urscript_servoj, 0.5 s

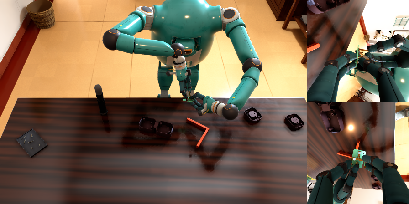R joints 116 56 -83 125 -103 66 116, 446 -13 943, 32 26 -91, -92 33 -23, 25, tips 0 -22 145, 12 18 145, -12 23 147. L joints 92 37 -65 54 -40 100 -102, 475 23 922, -68 -57 -45, -36 -28 89, 2, tips 0 10 146, 12 -9 147, -12 -10 147. Torso joints 425. Base. Camera 1326 -189 1935, -64 1 -77, 0 100 1
servoj([2.0168, 0.9738, -1.4554, 2.1751, -1.7907, 1.1530, 2.0297]) # right
rq_move(204) # right
set_thumb([0.000, -0.022, 0.145]) # right
set_index([0.012, 0.018, 0.145]) # right
set_middle([-0.012, 0.023, 0.147]) # right
servoj([1.6076, 0.6386, -1.1366, 0.9460, -0.6979, 1.7472, -1.7804]) # left
rq_move(251) # left
set_thumb([0.000, 0.010, 0.146]) # left
set_index([0.012, -0.009, 0.147]) # left
set_middle([-0.012, -0.010, 0.147]) # left
set_torso([0.425])
set_base([0.000, 0.000, 0.0000])

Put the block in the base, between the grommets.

rq_move(234) # right
set_thumb([0.000, -0.018, 0.144]) # right
set_index([0.012, 0.017, 0.145]) # right
set_middle([-0.012, 0.016, 0.145]) # right
rq_move(226) # left
set_thumb([0.000, 0.018, 0.146]) # left
set_index([0.012, -0.017, 0.147]) # left
set_middle([-0.012, -0.017, 0.147]) # left
